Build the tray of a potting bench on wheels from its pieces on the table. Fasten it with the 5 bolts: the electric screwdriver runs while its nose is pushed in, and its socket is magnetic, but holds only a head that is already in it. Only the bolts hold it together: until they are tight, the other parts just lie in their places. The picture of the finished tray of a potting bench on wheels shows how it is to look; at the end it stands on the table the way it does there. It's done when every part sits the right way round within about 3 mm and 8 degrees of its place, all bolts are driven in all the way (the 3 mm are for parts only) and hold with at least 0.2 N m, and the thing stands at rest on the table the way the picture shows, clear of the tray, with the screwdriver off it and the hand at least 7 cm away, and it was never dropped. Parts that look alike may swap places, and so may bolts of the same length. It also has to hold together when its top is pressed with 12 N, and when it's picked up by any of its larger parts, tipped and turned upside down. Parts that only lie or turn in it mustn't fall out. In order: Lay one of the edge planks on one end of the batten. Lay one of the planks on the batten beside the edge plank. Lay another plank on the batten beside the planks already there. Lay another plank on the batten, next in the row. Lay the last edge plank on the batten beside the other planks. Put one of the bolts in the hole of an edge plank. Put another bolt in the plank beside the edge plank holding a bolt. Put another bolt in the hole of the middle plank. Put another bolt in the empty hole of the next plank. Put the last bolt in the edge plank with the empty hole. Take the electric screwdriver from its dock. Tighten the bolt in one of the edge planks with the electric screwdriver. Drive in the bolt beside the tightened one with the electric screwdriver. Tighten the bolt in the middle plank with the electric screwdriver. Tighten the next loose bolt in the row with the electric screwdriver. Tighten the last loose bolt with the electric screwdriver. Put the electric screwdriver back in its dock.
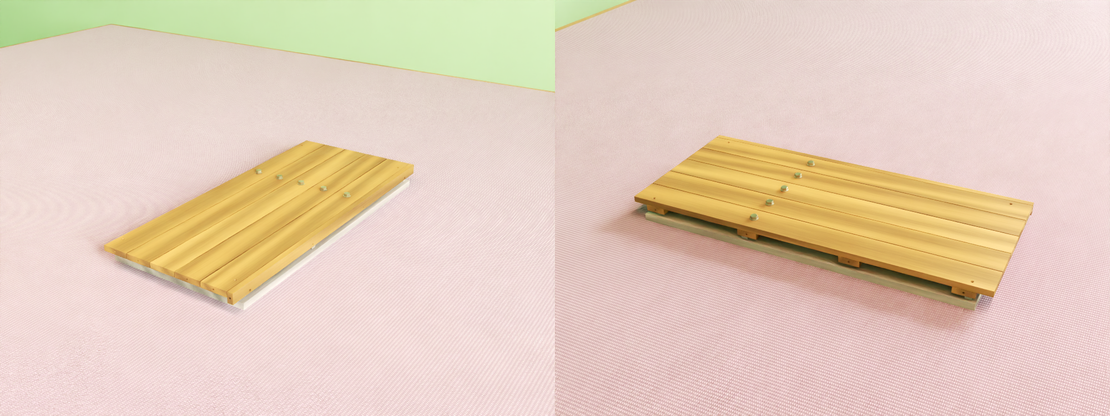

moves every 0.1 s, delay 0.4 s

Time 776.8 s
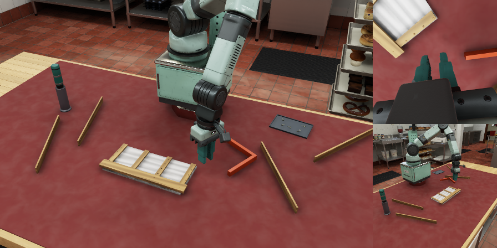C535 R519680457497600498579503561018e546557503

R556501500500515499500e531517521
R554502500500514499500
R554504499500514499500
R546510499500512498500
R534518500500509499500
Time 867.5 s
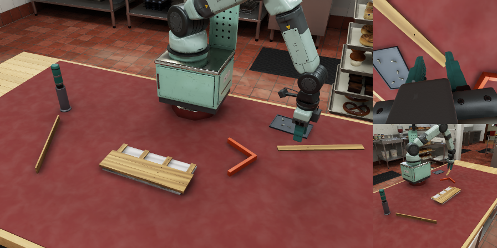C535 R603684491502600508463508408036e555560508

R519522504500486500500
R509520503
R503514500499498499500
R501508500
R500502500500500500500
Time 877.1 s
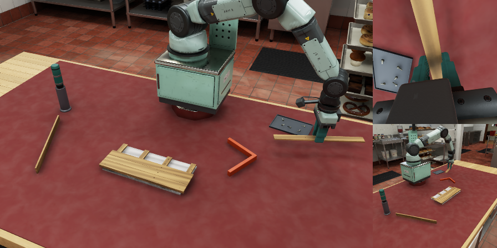C535 R606686492501600507481507402024e558564507

R451493481500530500500
R451494479500532500500
R451495476500534500500
R453496475500534501500
R455497473501534501500
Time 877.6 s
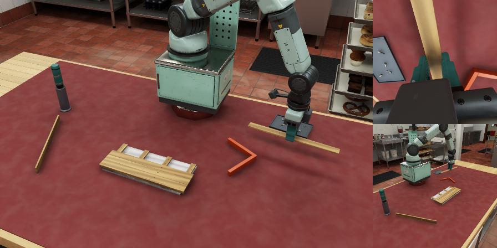C535 R583681485504600506442507419024e544552505

R455498472500536500500
R453500473500537500500
R452501476500537500500
R450500478500538500500
R450499481500537500500
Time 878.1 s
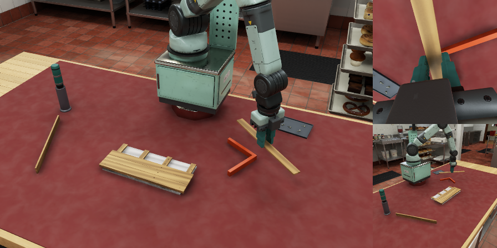C535 R556679471507600503404507475024e530548501

R447500483500538501500
R448500485500537501500
R448501488500537500500
R446501491499537500500
R446501495500537500500
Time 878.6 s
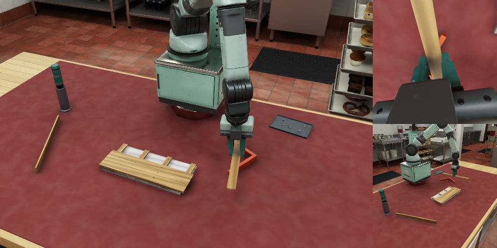C535 R530679460507600498409507541024e519548497

R447501499500538500500
R448502506500538500500
R449503514500538501500
R450504522500538501500
R456505528500536500500
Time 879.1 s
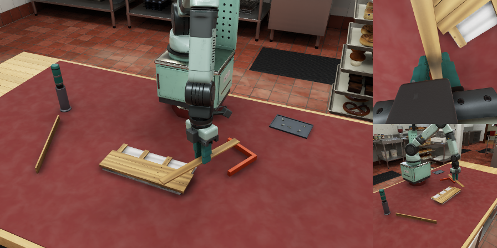C535 R503680456504600494456507589024e507548495

R461507532500532500500
R468511530500527500500
R475518524500520500500
R484523516500513500500
R492521508500507500500
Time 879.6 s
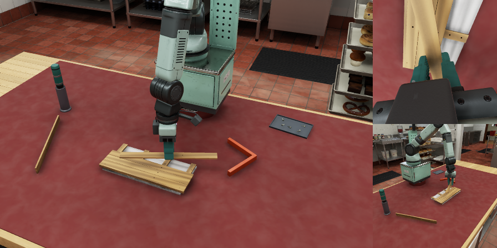C535 R479682467499600493518507598024e493547496

R497516503
R499509500
hold
R500500500
hold
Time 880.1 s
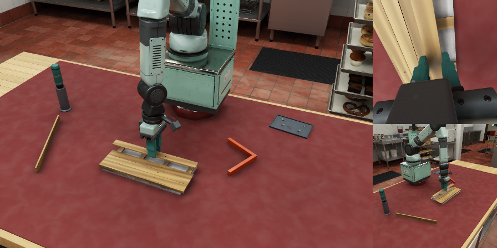C535 R471691475498600493540507591024e479553494

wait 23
R499502500
R499505501500501501500
R499505501
R500504500500500500500
R500504499
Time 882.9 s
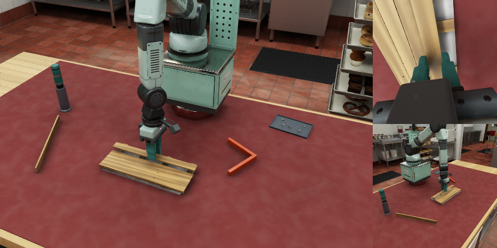C535 R471693475498600493540507592024e477554494

R500504500
hold
R500501500
R500501499
R499501499
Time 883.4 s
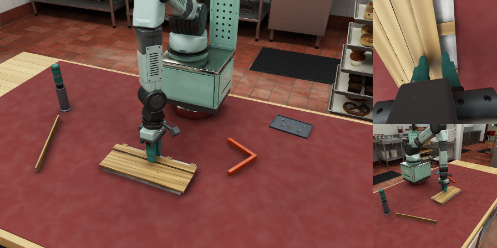C535 R471695475497600493540507591024e476556493

R499500499
hold
R500500499
hold
hold
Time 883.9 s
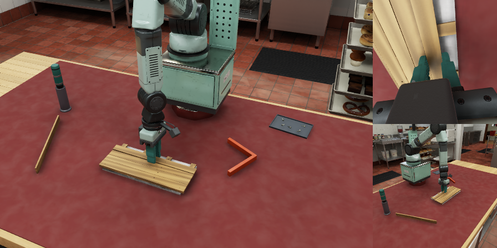C535 R471696475497600493540507591024e476557492

hold
hold
hold
R500500500500500500507
hold
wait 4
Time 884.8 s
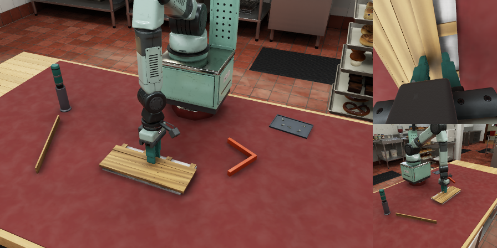C535 R471696475497600493540507591031e476557492

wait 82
R500498500
R498490500500501500500
R494480499500502500487
R480476496500506500500
R465477493500511500500
R453480492500515500500
R449484495500517500500
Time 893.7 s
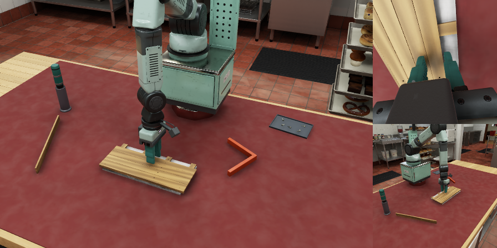C535 R470692475497600493541507591031e478553494

R447488503500519500500
R448492512500520500500
R450494521500520500500
R454496527500520500500
R455499531500520501500
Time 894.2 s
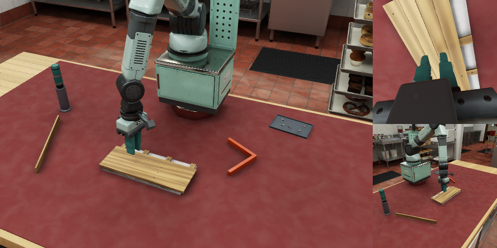C535 R447682472496600494563507577018e479550496

R456501533501519501500
R454501531501518500500
R452501527500517500500
R450501522500516500500
R449501518500515500500
